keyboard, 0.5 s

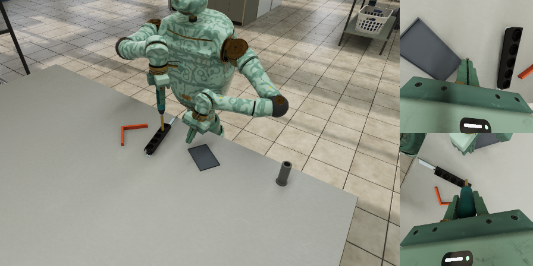R -138 585 924, 1 100 0, 38 0 -92, 32. L -27 797 925, -33 94 -13, -82 -22 52, 2. Base. Camera 866, 2 63 77, 100 -3 0

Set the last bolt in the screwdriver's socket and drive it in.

R> x10 L> a44 r6 w8 k25 e17 j25 x2
